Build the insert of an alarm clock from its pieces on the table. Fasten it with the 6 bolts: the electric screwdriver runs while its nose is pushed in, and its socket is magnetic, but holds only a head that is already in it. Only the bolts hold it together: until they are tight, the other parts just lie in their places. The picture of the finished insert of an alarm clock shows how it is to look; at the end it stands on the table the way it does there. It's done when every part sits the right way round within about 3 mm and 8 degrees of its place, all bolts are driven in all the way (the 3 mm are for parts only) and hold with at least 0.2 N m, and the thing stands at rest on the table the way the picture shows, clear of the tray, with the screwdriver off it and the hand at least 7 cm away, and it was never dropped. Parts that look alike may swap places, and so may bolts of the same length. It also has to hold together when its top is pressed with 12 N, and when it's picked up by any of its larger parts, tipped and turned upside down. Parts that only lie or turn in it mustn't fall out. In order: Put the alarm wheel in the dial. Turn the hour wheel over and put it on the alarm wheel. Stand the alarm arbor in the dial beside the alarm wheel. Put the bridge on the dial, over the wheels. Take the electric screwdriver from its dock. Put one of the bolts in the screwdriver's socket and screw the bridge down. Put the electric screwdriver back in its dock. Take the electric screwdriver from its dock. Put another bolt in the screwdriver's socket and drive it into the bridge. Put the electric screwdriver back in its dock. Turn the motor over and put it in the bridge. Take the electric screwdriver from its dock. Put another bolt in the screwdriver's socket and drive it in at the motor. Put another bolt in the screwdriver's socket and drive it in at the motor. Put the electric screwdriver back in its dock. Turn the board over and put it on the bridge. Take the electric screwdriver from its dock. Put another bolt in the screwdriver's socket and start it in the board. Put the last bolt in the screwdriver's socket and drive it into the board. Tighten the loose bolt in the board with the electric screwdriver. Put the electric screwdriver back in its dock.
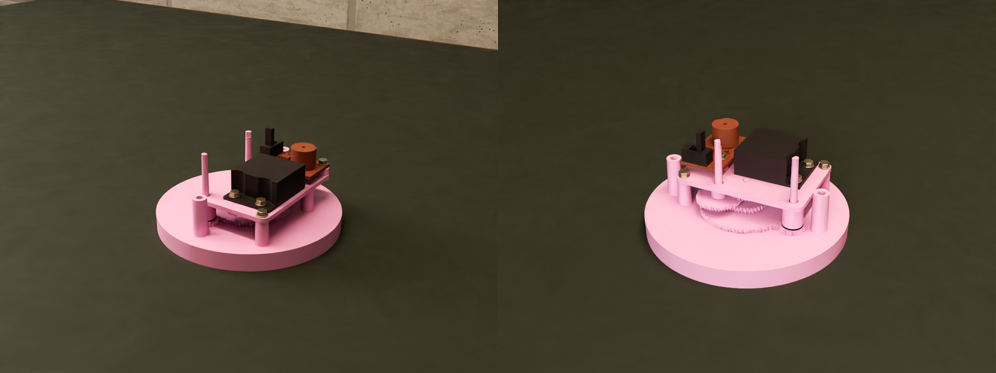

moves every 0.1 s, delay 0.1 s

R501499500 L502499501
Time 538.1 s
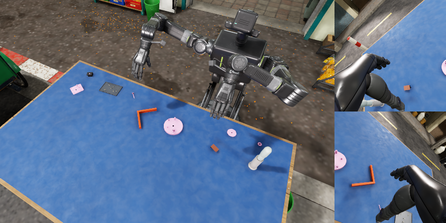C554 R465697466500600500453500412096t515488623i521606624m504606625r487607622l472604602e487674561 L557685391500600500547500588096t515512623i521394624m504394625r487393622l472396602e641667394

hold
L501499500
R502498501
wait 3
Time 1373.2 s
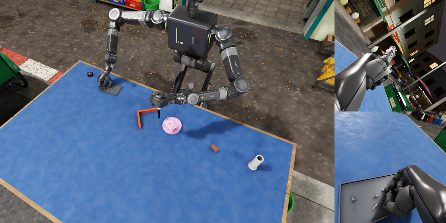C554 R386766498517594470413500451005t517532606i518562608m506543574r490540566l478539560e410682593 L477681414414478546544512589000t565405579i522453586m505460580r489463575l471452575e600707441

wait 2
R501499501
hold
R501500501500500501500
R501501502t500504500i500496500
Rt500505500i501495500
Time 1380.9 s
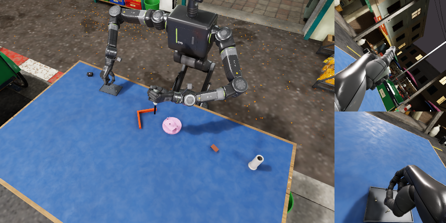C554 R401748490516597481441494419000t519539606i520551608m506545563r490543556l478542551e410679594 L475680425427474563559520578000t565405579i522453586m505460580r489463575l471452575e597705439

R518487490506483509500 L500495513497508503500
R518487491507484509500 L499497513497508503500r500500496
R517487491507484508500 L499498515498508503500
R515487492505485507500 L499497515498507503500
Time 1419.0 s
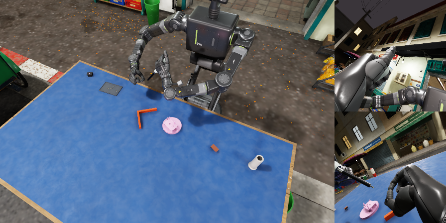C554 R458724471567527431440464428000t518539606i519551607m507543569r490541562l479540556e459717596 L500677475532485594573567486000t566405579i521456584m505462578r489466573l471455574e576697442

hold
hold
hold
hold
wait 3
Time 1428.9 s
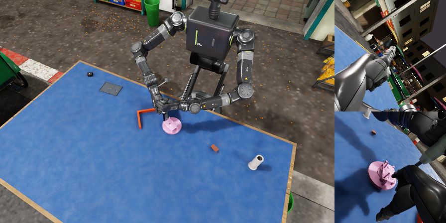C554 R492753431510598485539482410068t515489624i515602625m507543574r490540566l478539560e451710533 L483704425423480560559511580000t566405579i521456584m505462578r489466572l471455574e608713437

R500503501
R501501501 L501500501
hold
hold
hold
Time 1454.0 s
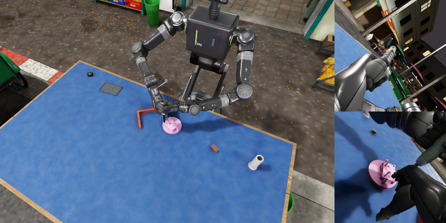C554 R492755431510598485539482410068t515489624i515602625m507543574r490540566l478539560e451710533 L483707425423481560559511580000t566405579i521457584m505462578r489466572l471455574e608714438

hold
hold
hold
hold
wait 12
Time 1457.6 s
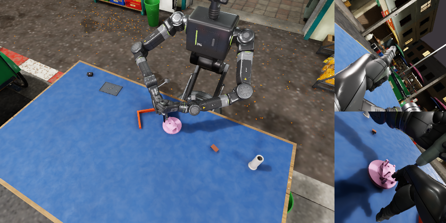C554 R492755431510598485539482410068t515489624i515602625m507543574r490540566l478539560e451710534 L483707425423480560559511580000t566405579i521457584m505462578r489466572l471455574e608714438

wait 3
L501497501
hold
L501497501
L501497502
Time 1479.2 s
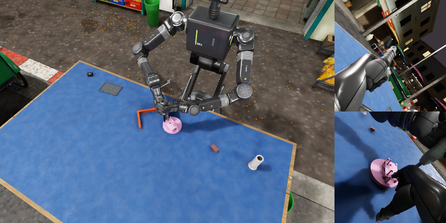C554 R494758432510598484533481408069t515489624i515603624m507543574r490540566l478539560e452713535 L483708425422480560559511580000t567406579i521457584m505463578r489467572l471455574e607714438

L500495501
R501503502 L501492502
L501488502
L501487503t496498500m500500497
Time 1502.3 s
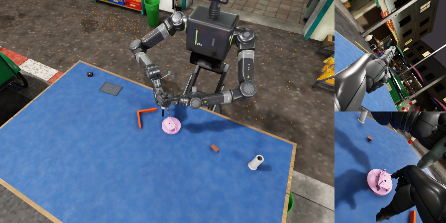C554 R496739436509598484533482407068t515489624i516601625m507543574r490540566l478539560e448706536 L483692425422480560559511580000t565404580i521463575m506468568r489470565l472459572e609706434

R512492521e494496510
R508495515
R505497508
hold
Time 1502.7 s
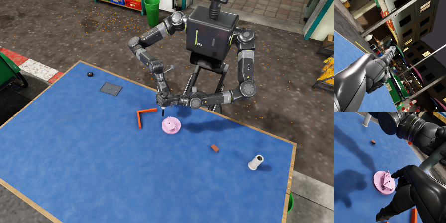C554 R500736444509598484533482407068t515489624i516601625m507543574r490540566l478539560e446705540 L483692425422481560559511580000t565404580i521463575m506468568r489470565l472459572e609707434

hold
hold
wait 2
B500503500
B502511500
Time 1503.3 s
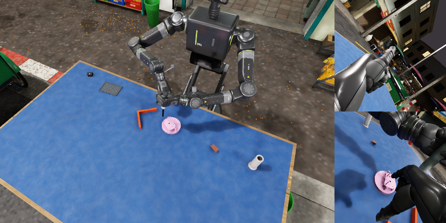C554 R500736444510598485533482407068t515489624i516601625m507543574r490540566l478539560e446705540 L483692425422481560559511580000t565404580i521463575m506468568r489470565l472459572e610707434

B504524500
B506536500
B507546500
B509554500
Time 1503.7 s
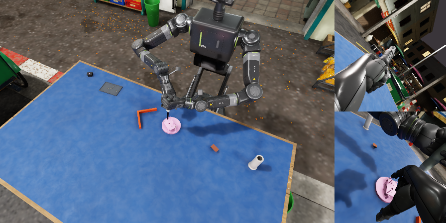C554 R512736435510598485533482407068t515489624i516601625m507543574r490540566l478539560e458705530 L495692416422480560559511580000t565404580i521463575m506468568r489470565l472459572e622707425

B510559500
B510561500
B509561500
B509559500
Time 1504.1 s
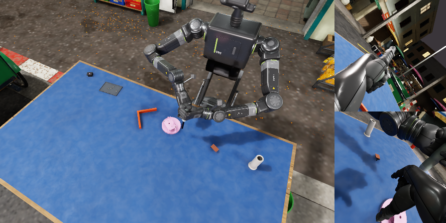C554 R536736416510598485533482407068t515489624i516601625m507543574r490540566l478539560e480705514 L519692398422481560559511580000t565404580i521463575m506468568r489470565l472459572e643707409

B509553500
B508545501
B506537500
B504525500
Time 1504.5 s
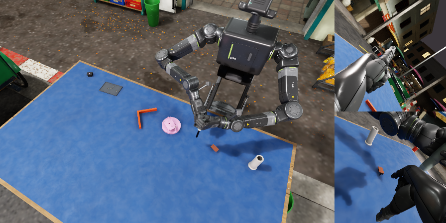C554 R551736405509598485534483407068t515489624i516601625m507543574r490540566l478539560e496705501 L534692386422480560559511580000t565404580i521463575m506468568r489470565l472459572e660707396

B502513500
L497498504
R498499502
hold
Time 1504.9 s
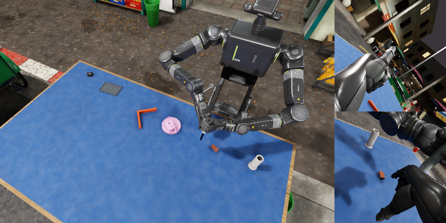C554 R553736404510598485534482407068t515489624i516601625m507543574r490540566l478539560e499705500 L535692385422481560559511580000t565404580i521463575m506468568r489470565l472459572e662707394

hold
hold
hold
hold
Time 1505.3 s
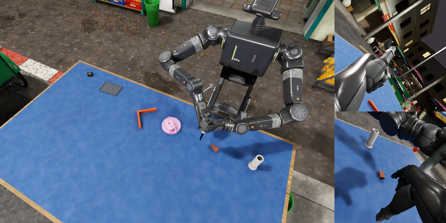C554 R553736403510598485534482407068t515489624i516601625m507543574r490540566l478539560e499705499 L536692385422480560559511580000t565404580i521463575m506468568r489470565l472459572e662707394

hold
hold
hold
hold
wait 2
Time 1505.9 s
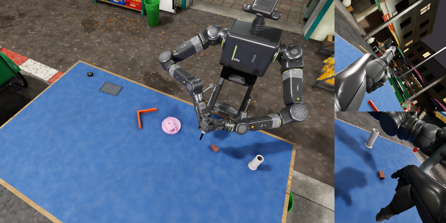C554 R553736403510598485534482407068t515489624i516601625m507543574r490540566l478539560e499705499 L536692385422481560559511580000t565404580i521463575m506468568r489470565l472459572e662707394

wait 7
R502499500 L503498500
R504499499 L508497498
R507500498501499501500 L516495495
R510500496501498501500 L526492492499500499500
R514501494501498501500 L535490488
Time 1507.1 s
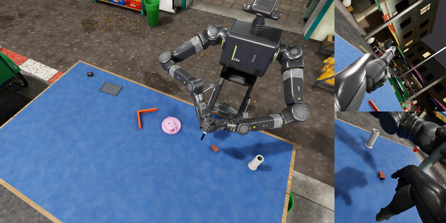C554 R554737403509599485534483408068t515489624i516601625m507543574r490540566l478539560e500705497 L540691383422481560559511580000t565404580i521463575m506468568r489470565l472459572e668705393

R517502493502498502500 L541488486499500499500
R520502491502497502500 L544487484498500499500
R523502488502496502500 L545487484
R525502487502496502500 L545488484499501499500
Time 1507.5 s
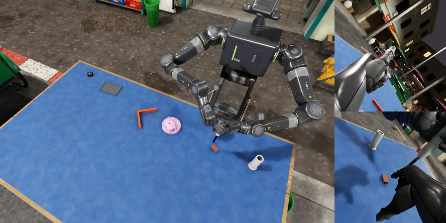C554 R561738399508599488538486409068t515489624i516601625m507543574r490540566l478539560e504706488 L557687377422483560558512580000t565404580i521463575m506468567r489470565l472459572e684697391

R527502487502496502500 L545488485499501499500
R528503488503496503500 L545486484498501499500i500501496
R527503488503496503500 L545487485
R526504488502496502500 L546488485498500499500
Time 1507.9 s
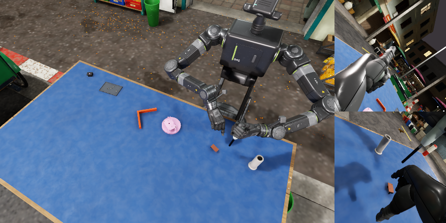C554 R572740393505600493544492411068t515489624i516601625m507543574r490540566l478539560e511707477 L575682370422484560559512580000t565404580i521464575m506468567r489470565l472459572e699688393

R525505488502496502500 L545488486
R524504489502496502500 L546488486
R521504490502496502500 L545488485499501498500
R518504491502497502500 L541490485498501498500
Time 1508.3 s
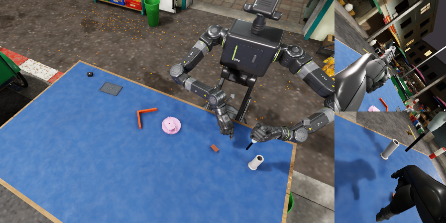C554 R583742388502600497550496413068t515489624i516601625m507543574r490540566l478539560e519707468 L595678363421485560559512580000t565404580i521464575m506468567r489470565l472459572e711681398

R515503493501498501500 L531495489
R512501495501498501500e510496489 L520503495
R509501497 L509509500
R506500498500499500500 L502511501
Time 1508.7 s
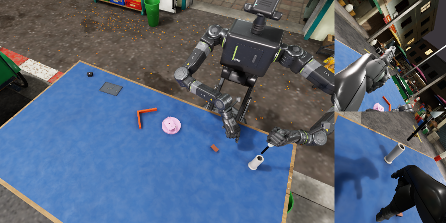C554 R589744385500600500553500415068t515489624i516601625m507543574r490540566l478539560e523706463 L607678358422487561560512579000t565404580i521464575m506468567r489470565l472459572e715680400

L499506502
hold
hold
hold
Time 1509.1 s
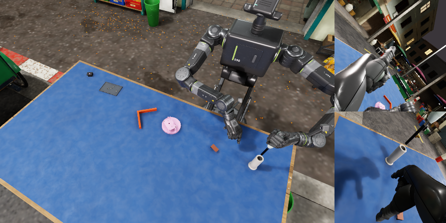C554 R590744384500600500553500415068t515489624i516601625m507543574r490540566l478539560e524706462 L607681358422486561560512579000t565404580i521464575m506468567r489470565l472459572e715681400

hold
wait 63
L500500502
L500502502
L500504501499499499500
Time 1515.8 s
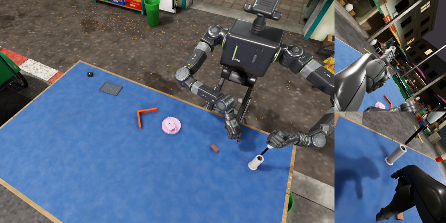C554 R590744384500600500553500415068t515489624i516601625m507543574r490540566l478539560e524706462 L607682358422487561560512579000t565404580i521464575m506468567r489470565l472459572e715681400

L500504501498499499500
L500504502
L500504502
L500504502
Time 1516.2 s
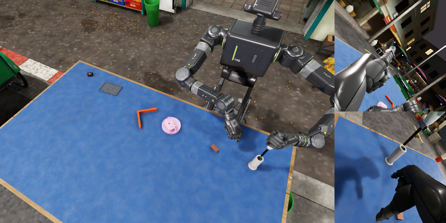C554 R590744384500600500553500415068t515489624i516601625m507543574r490540566l478539560e524706462 L607684358421488560559513580000t565404580i521464575m506468567r489470565l472459572e715682400

L501503501498500500500
L501503501
L500504502
L499504502
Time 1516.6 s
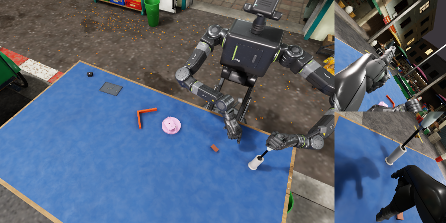C554 R590744384500600500553500415068t515489624i516601625m507543574r490540566l478539560e524706462 L608687358421488560559514580000t565404580i521464575m506468567r489470565l472459572e715683400

L499504501
L499503501
L499504501
L499504502
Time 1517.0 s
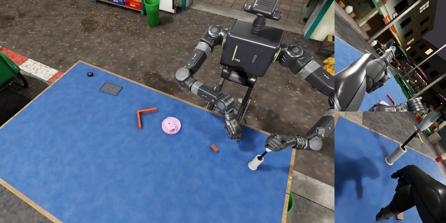C554 R590744384500600500553500415068t515489624i516601625m507543574r490540566l478539560e524706462 L608689358421488560559514580000t565404580i521464575m506468567r489470565l472459572e714684400

L499504502
L499504502
L500503502
L500501502
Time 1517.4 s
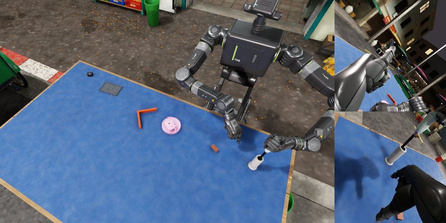C554 R590744384500600500553500415068t515489624i516601625m507543574r490540566l478539560e524706462 L608692358421488560559514580000t565404580i521464575m506468567r489470565l472459572e714685400

hold
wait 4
L499503501
L499510501
L500520500
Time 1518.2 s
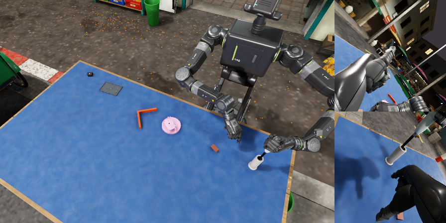C554 R590744384500600499553500415068t515489624i516601625m507543574r490540566l478539560e524706462 L607693358421488561559514579000t565404580i521464575m506468567r489470565l472459572e713686400

L500528500500500499500
L500528501
L500523502
L500519501
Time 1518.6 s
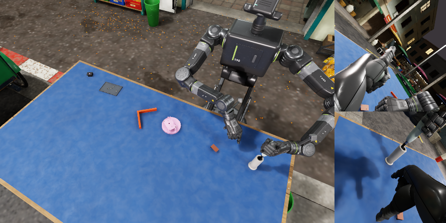C554 R590744384500600500553500415068t515489624i516601625m507543574r490540566l478539560e524706462 L608704357421488560559514580000t565404580i521464575m506468567r489470565l472459572e711691399

L499518502
L499517501i500500496
L500514500499500499500
L500513501
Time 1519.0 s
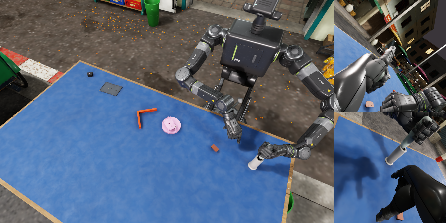C554 R590744384500600499553499415068t515489624i516601625m507543574r490540566l478539560e524706462 L608710358421488561559515579000t565404580i521464575m506468567r489470565l472459572e708694399

L501513500l500500497
Lr499499496
hold
R500499499
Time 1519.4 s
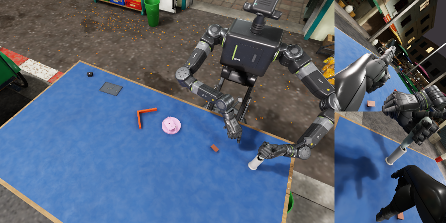C554 R590744385500600499553499415068t515489624i516601625m507543574r490540566l478539560e524706462 L607711358421491561559515579000t565404579i522464575m506468567r489471565l472459573e708694399

hold
L501513499
L501515500
L501516500
L500500499501500500500
L501500499502500500500
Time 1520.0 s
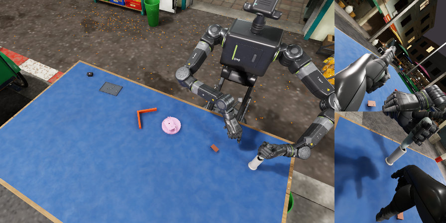C554 R590744385500600499553499415068t515489624i516601625m507543574r490540566l478539560e524706462 L607711358421493561560515579000t565405579i522464575m506468567r489471565l472459573e709693399

L501500498
Lm499499495
Lr500499496
hold
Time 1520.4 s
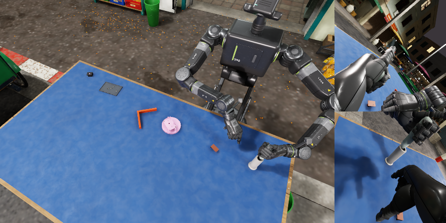C554 R590744384500600499553499415068t515489624i516601625m507543574r490540566l478539560e524706462 L607711358421491561559514579000t565405579i522464574m505469567r489471565l472459572e709694399

L500501501
L501501501501500501500i500500498m500499499r500498499l500499498
L501502502502500502500i500490513m500491519r500490517l499494506
Li501471524m500468538r499469536l498484514
Li501460527m500454537r498457536l496476517
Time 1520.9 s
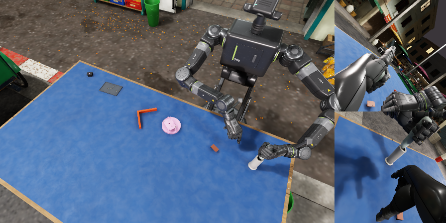C554 R590744384500600499553499415068t515489624i516601625m507543574r490540566l478539560e524706462 L608711357421489561559514579000t565404580i521459582m505465578r489467575l472455576e709694399

L499500502i502466517m500460522r498463522l497479512
Li501482506m500476509r499480507l499488505
Li500493501m500489504r499490502l500495501
L499499502500500500500t499500500
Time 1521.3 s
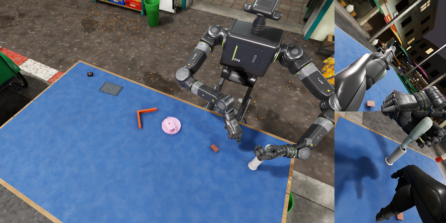C554 R590744384500600499553499415068t515489624i516601625m507543574r490540566l478539560e524706462 L608711357421489561559514579000t565404580i523421605m505419610r487425605l469433591e709694399

hold
hold
L501499500
L503499495t500500501
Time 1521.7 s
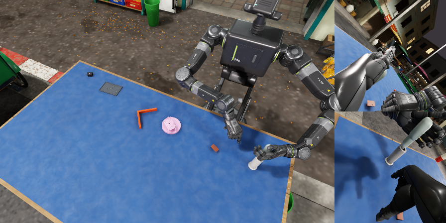C554 R590744384500600499553500415068t515489624i516601625m507543574r490540566l478539560e524706462 L608711357421489561559514579000t564404579i523420605m505416611r487421606l469431591e709694399

L506498491
L509497489
L512495486
L516492481
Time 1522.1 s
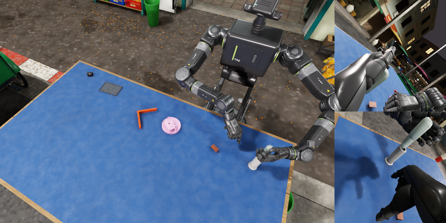C554 R590744384500600499553500415068t515489624i516601625m507543574r490540566l478539560e524706462 L611711353421489561559514579000t564404580i523420605m505416611r487421606l469431591e708694398

L520488476t500500499
L522484473
L520478474
L515471480
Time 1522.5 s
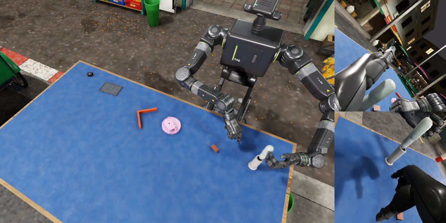C554 R590744384500600499553500415068t515489624i516601625m507543574r490540566l478539560e524706462 L619706342421488561559514579000t564404580i523420605m505416611r487421606l469431591e705692396

L509469487
L504473493
L502481497
hold
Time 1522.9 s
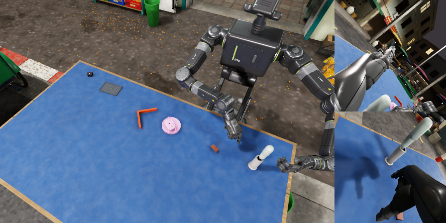C554 R590744384500600499553499415068t515489624i516601625m507543574r490540566l478539560e524706462 L623695337421489561559514579000t564404579i523420605m505416611r487421606l469431591e704687395

hold
hold
L499498501
hold
L499498502
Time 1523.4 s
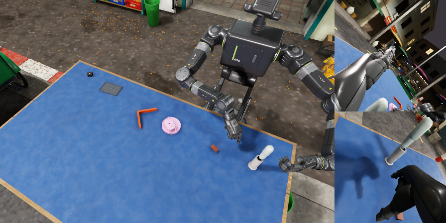C554 R590744384500600500553500415068t515489624i516601625m507543574r490540566l478539560e524706462 L623694336421488561559514579000t564404579i523420605m505416611r487421606l469431591e704687395

hold
hold
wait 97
L500494501
L500487501
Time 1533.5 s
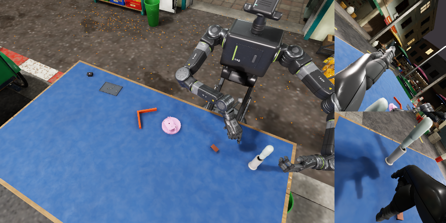C554 R590744384500600500553500415068t515489624i516601625m507543574r490540566l478539560e524706462 L623693336421488561559514579000t564404579i523420605m505416611r487421606l469431591e705687395

L500477501
L499470502
L499466503
L500467502
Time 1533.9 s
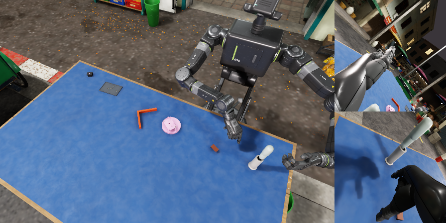C554 R590744384500600499553500415068t515489624i516601625m507543574r490540566l478539560e524706462 L623683336421488561559514579000t564404579i523420605m505416611r487421606l469431591e707682396

L499473502
L499479501
L499487501
hold
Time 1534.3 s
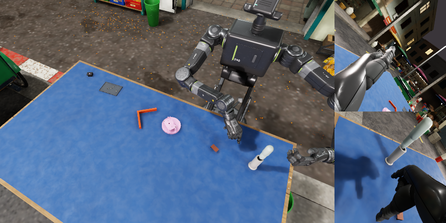C554 R590744384500600500553500415068t515489624i516601625m507543574r490540566l478539560e524706462 L623674336421488561559514579000t564404579i523420605m505416611r487421606l469431591e708679396

hold
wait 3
B500498500
B499492500
B499484500
